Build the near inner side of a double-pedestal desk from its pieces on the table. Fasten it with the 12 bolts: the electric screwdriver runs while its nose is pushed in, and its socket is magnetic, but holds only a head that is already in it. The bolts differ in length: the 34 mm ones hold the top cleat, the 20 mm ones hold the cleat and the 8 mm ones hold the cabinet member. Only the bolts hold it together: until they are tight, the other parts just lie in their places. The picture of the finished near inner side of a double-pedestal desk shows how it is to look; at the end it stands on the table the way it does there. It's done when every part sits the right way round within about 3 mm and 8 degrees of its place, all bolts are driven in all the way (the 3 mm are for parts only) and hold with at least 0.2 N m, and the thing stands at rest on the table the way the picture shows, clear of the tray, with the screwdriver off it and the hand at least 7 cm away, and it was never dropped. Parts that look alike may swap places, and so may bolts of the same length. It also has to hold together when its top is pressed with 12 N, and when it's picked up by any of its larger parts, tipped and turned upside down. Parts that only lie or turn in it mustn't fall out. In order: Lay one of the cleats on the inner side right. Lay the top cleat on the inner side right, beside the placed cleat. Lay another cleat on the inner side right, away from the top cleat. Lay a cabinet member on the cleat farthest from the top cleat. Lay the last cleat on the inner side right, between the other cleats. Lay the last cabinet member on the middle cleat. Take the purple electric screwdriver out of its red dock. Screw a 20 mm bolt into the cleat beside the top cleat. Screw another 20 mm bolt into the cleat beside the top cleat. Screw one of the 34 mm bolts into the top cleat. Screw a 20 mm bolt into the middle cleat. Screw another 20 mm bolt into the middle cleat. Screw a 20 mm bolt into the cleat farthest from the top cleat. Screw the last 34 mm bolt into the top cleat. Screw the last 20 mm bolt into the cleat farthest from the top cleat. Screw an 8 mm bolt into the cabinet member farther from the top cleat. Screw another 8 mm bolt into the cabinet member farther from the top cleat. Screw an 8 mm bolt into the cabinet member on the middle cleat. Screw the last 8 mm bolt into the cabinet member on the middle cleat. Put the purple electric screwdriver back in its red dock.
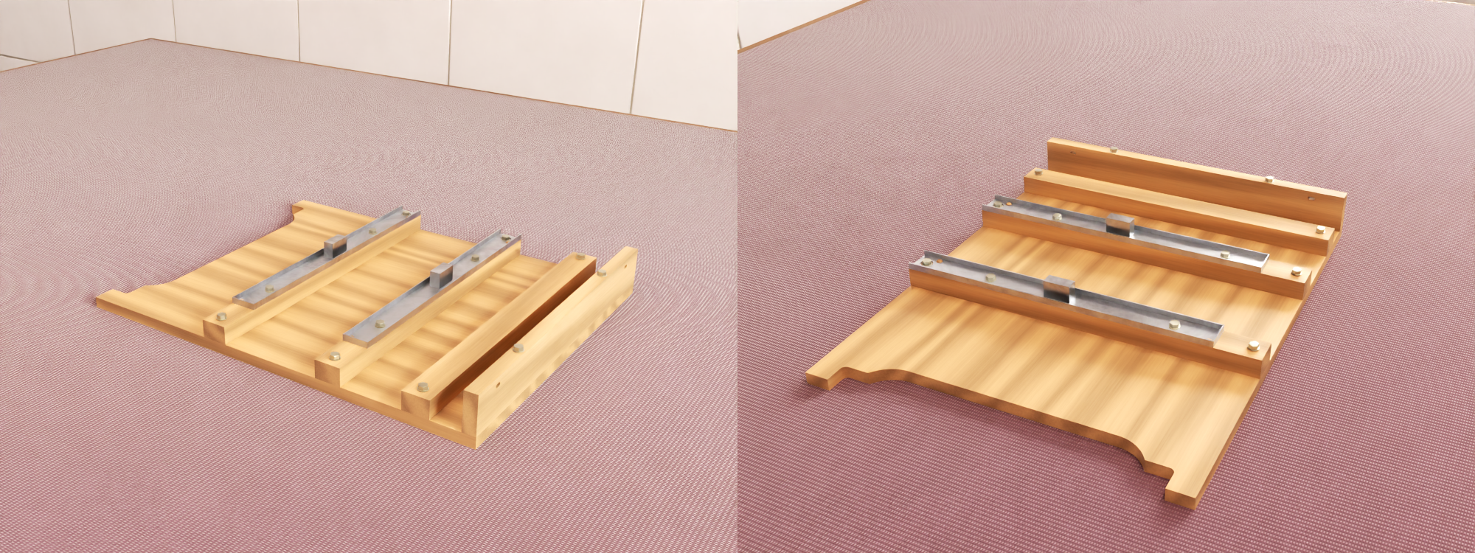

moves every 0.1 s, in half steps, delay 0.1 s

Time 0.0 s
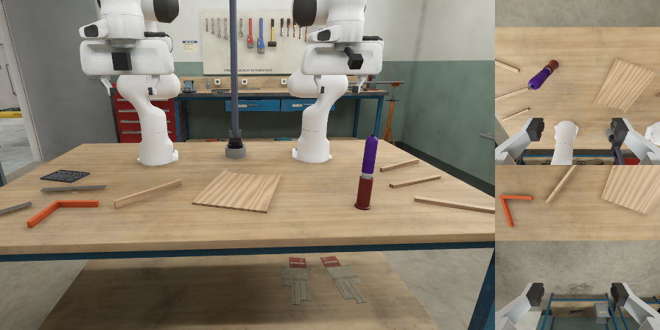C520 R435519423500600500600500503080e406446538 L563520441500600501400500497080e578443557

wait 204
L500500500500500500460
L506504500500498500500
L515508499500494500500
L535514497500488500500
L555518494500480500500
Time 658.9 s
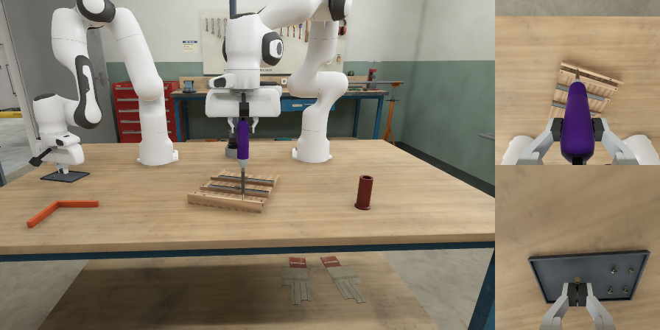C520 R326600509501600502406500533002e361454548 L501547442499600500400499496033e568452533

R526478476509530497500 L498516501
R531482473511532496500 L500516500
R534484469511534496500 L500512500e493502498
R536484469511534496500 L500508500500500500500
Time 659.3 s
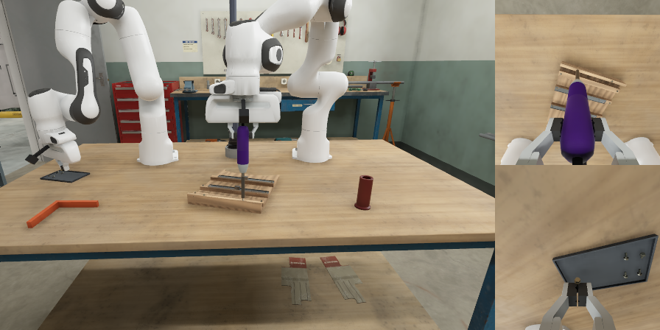C520 R332595503505599509418499557002e370450547 L501551442499600500400499496033e567453531

R538486470512534498500 L500506500
R536484471512534498500 L500508500
R538486470514534497500
R538486468515534499500 L501508502
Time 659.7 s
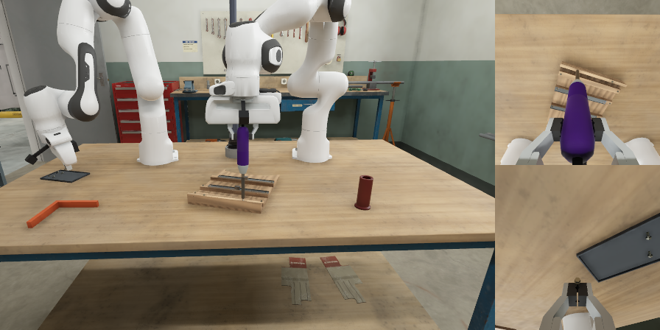C520 R339593498509598515432495574002e374449545 L500551442499600500400499496033e567453531

R542486469513534500500
R545486470513534500500
R545486470515534501500 L500506500
R547488471515534501500
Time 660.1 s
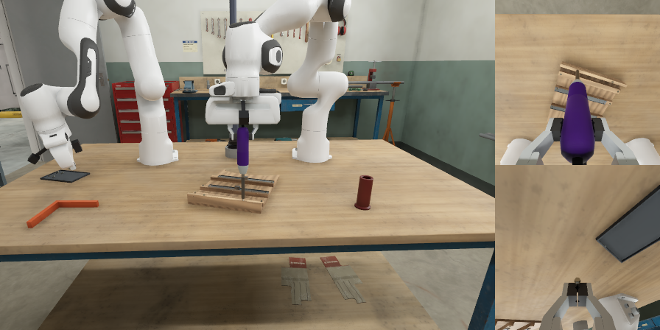C520 R348590491514597522454486588002e378448542 L500552442499600500400499496033e567453531

R550490472515532501500
R551492476515532501500 L501508502
R552492478516532503500
R550492479514532504500 L500508500
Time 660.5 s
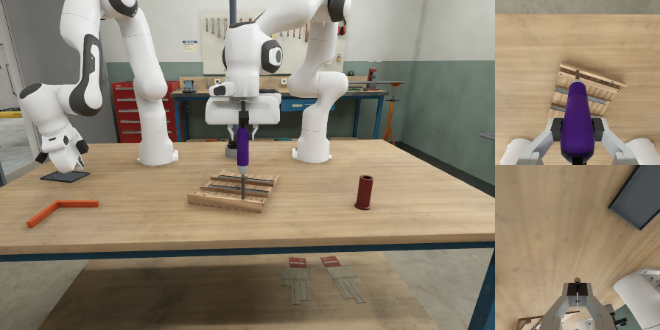C520 R360587485519594530480474594002e381448539 L500552442499600500400499496033e567453531

R551494476516532505500
R554496477516534505500
R554494477516532505500
R554492479516532505500
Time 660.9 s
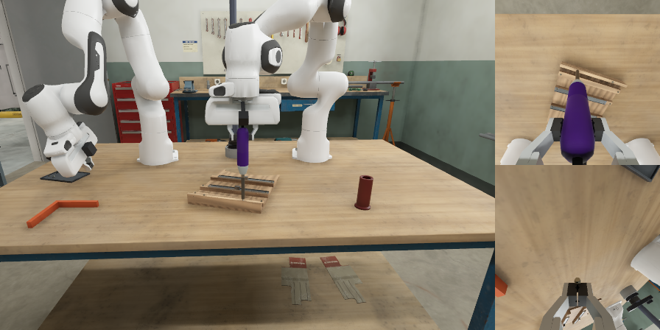C520 R371586481523590536505462592002e382449536 L500552442500600500400500496033e567453530

R558494478519530506500 L500508500
R560494477519530506500 L501508502
R559492480519530506500 L501508502
R557490481518530509500
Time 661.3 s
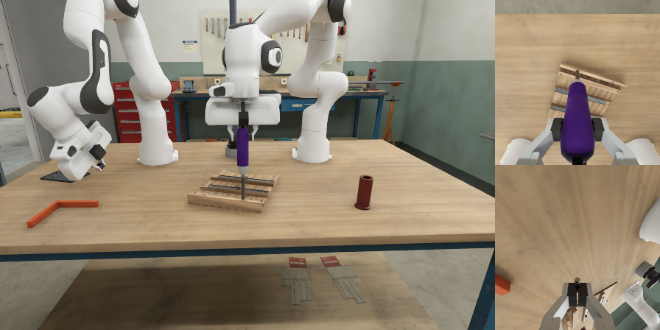C520 R383585476527586543528451583002e383450533 L500552442500600500400500496033e567453531

R559492482520530508500
R559492482520530508500 L500508500
R556492483520530508500
R556492485520528510500
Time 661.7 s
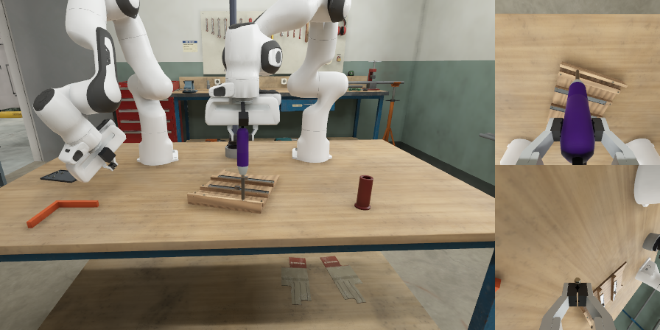C520 R395583473531582548548443566002e383452529 L500552442500600500400500496033e567453530

R557494487520528510500 L503508501
R558498491521528512500
R554500492521526512500
R557500493521526512500 L501508502
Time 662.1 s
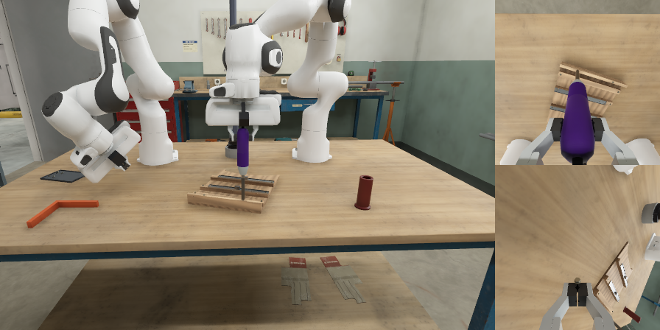C520 R406582471534578553564440548002e384453525 L501552442499600500400499496033e567453530

R558500491523526511500 L501510502
R558500491523526513500
R554500492523526513500e496516476
R554500492522526514500 L501508502
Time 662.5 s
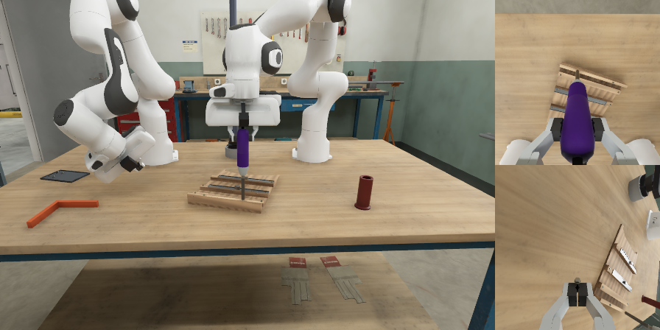C520 R418582469537572559577441524002e385456520 L500553442499600500400499496033e567453530

R554500492522524514500
R554500492523522513500 L501510502
R552498491524524515500
R551500493524524515500
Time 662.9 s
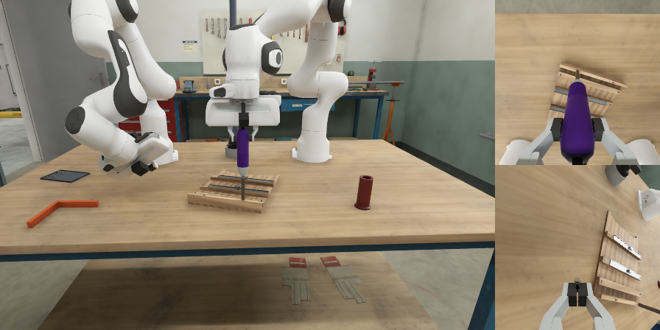C520 R431582467541565564586449496002e386461513 L500553443499600500400499496033e567453530

R553500495524522515500 L503510501
R550502498525522517500 L502510499
R548502498525520517500
R546500499525520517500
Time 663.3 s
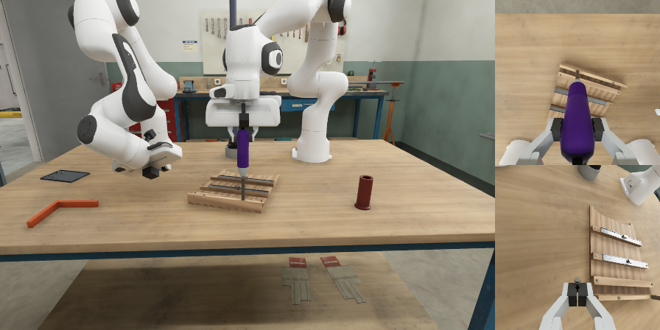C520 R440582466544560567589461476002e388464509 L501553442499600500400499496033e567453530

R547498501525520517500
R546498503525520517500
R544500506525518517500
R541500507525518519500
